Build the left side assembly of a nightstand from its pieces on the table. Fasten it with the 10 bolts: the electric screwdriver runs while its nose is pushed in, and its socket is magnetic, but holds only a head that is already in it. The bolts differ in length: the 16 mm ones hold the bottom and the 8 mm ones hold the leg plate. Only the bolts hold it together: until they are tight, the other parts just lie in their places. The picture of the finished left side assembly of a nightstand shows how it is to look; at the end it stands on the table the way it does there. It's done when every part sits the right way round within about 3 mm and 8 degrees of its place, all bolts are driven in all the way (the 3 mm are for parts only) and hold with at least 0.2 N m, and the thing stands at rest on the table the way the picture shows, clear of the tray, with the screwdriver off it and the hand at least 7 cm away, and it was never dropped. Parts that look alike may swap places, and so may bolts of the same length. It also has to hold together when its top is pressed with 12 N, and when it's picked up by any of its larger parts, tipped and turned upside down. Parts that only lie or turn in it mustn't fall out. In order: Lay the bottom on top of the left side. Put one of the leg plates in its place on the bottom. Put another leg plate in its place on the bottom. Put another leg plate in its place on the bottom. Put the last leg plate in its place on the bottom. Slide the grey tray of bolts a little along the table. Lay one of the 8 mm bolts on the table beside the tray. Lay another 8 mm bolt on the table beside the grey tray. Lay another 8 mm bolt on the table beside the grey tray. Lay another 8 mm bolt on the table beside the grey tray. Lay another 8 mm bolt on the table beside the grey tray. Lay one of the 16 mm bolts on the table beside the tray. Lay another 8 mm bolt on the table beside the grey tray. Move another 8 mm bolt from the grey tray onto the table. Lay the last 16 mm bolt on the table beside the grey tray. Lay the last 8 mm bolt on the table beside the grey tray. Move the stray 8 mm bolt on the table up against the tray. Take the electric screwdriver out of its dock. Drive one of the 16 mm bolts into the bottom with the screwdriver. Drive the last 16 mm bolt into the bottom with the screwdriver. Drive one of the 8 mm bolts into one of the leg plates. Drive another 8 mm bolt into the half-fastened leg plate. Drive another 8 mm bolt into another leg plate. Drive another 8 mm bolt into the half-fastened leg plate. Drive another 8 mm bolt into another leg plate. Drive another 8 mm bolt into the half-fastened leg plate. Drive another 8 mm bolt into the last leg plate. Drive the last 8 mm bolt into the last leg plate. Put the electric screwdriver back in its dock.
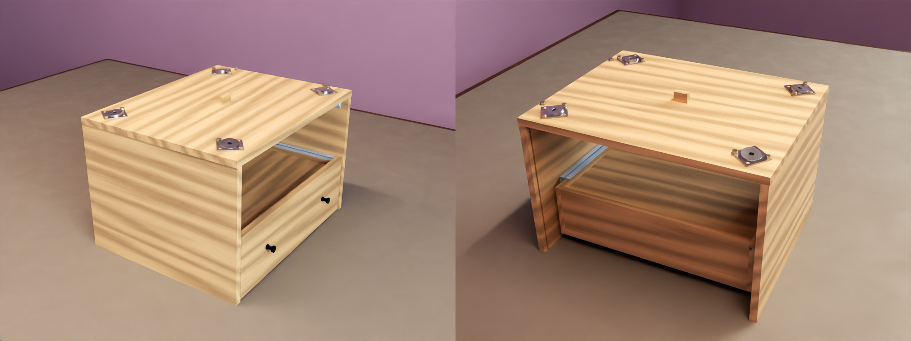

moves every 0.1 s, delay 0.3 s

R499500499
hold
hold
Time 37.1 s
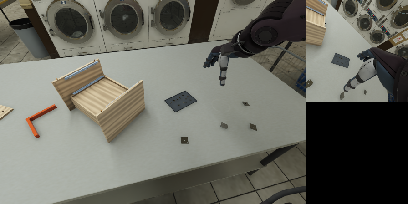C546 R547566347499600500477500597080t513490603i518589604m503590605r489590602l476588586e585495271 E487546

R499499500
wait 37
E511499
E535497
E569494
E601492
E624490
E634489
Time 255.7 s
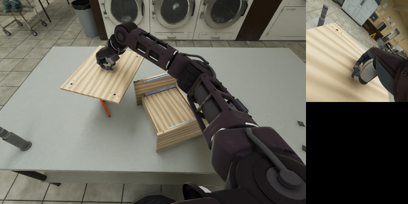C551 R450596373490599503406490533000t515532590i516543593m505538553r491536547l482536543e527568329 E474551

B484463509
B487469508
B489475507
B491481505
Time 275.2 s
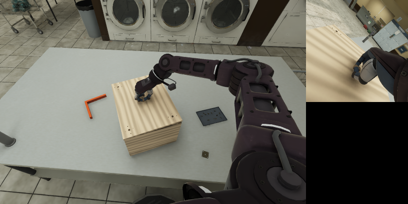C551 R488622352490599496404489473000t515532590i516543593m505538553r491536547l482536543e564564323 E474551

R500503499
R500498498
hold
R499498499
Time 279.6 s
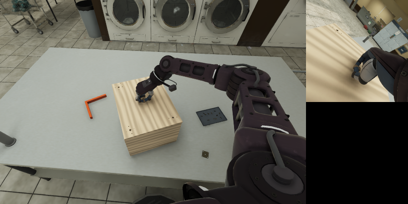C551 R489624352490599496405489472000t515532590i516543593m505538553r491536547l482536543e564569323 E474551

R496499499
hold
R498499499t502516489
R498500499
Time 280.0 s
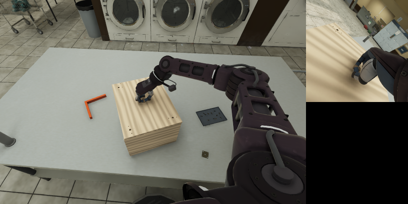C551 R488625352490599496405489472000t515532590i516543593m505538553r491536547l482536543e563569322 E474551

hold
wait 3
Re494543486
hold
Ri503487489
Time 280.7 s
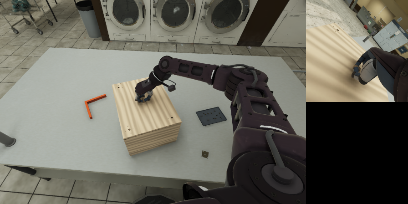C551 R488625353490599496405489472000t515532590i516543593m505538553r491536547l482536543e562569323 E474551

hold
hold
hold
hold
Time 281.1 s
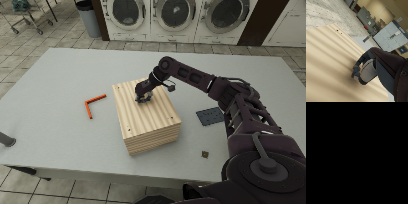C551 R488626352490599496405489472000t515531590i516542592m505538553r491536547l482536543e561580319 E474551

R498500499
R498501499
R497502499
R497501499t502518490i504484487
R496501499
hold
R496501500t502518489
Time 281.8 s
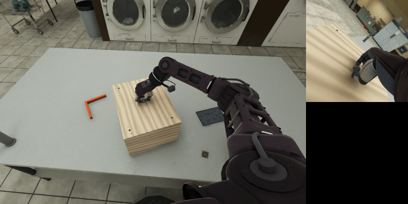C551 R487626353490599496405489472000t515531590i516542592m505538553r491536547l482536543e561580319 E474551

hold
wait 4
Re495513496
hold
hold
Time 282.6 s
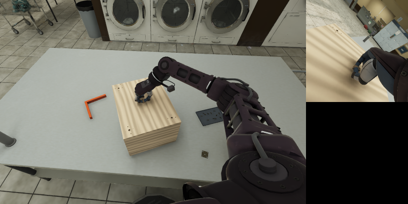C551 R487626353490599496405489472000t515531590i516542592m505538553r491536547l482536543e560580320 E474551

hold
Rt502518490i504485488
R497502500t501509496i502492495
R498502499t500499500i500501500
Rt500498500i500502501
Rt500495500i499505501
Rt499490501i498514500m500499503r500499502l500499502
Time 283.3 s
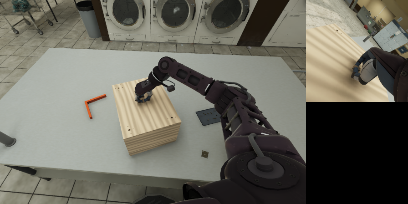C551 R487626353490599496405489472000t515531591i516542592m505538553r491536547l482536543e559583318 E474551

Rt499489501i498514499m500500505r500499504l500498504
Rm500500505r500499504l500498505
Rt500494500i500502499m500500505r500499505l500499504
Ri500499500m500499504r500499505l500499503
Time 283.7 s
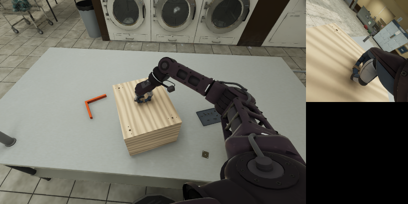C551 R487626353490599496405489472004t515525591i515548593m505537554r491536547l482535544e560583318 E474551

Rm500499503
Rt500499500i500499500m500500502
Rr500500501
hold
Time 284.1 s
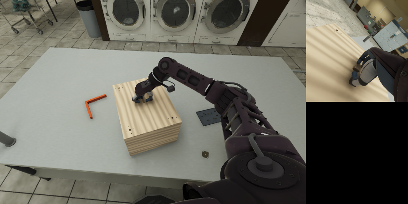C551 R487626353490599496405489472016t514518590i514556592m505537560r492534553l482533549e560583318 E474551

Rt500500501
hold
Rt500501501
Rt500501500
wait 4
Rt500501501
hold
hold
hold
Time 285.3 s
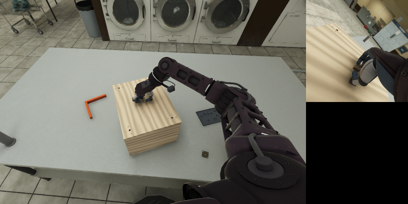C551 R487626353490599496405489472013t514520590i514555592m505537562r492534555l482533550e560583318 E474551

hold
hold
hold
Rt500499500
hold
hold
hold
R499502499
R500503499t501499501
R500504499
R499505499
R499500499
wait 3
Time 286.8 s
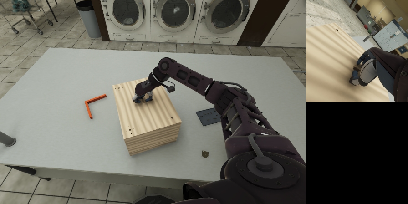C551 R487626353490599496404490472013t514521590i514555592m505537562r492534555l482533550e560584318 E474551

hold
hold
hold
hold
Rt500499502
hold
hold
hold
hold
Rt500498501
hold
Rt500498500
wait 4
Rt500499501
hold
hold
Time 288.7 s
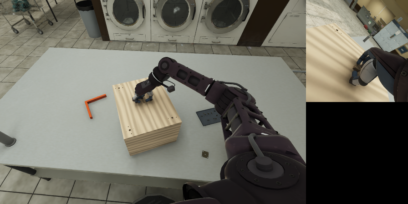C551 R487626353490599496405490472013t514520590i514555592m505537562r492534555l482533550e560583318 E474551

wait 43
Rt501499500
hold
hold
hold
hold
hold
hold
hold
hold
hold
Rt500499501
hold
hold
R500498499t500499500
R500490499
R502481498t500501500
R510478493500498500500t500504499i501497498e515483501
R522481486500496499500t500505499i501496498m500500499r500500499l500500499
R534489479500495499500t500502500i500498499
R542497475500494499500t500498501i499504501m500500501r501500500l500500501
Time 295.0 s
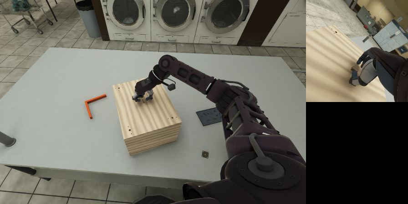C551 R488622352490599496405489472014t514520590i514555592m505537562r492534555l482533550e561582318 E474551

R544500473501493499500t500496501i499507501m500500501r500500501l500500501
R544501471501492499500t500495501i499507501
R543501471500492499500
R543501473500491499500
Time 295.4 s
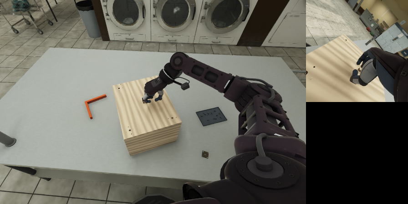C551 R501618345492600496406491466009t514523590i515554591m505537561r492534555l482533549e574576314 E474551

R543501473500489499500
R544500473501486498500
R545499474501485498500
R545501475501484498500
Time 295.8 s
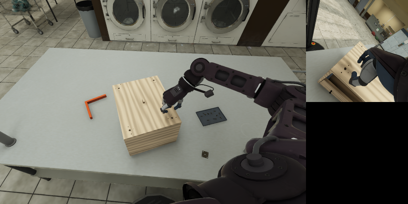C551 R519618334493600497411492455017t514518591i514560591m505537562r492534556l482533550e589568304 E474551

R542505476501484497500
R536512478501485497500
R527525483501489498500
R520537487500492499500
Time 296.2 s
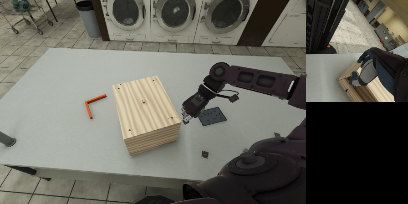C551 R538618323496600497422495438018t514518591i514560591m505537562r492534556l482533550e598555296 E474551

R516545490500494499500
R513549491500494499500
R512550492501494499500
R512548493501494499500
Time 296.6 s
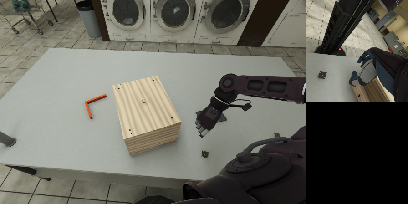C551 R551628316499600498433498425018t514518591i514560591m505537562r492534556l482533550e600551293 E474551

R512548492501494498500
R511542493501495498500e492524503
R506524495501497499500
hold
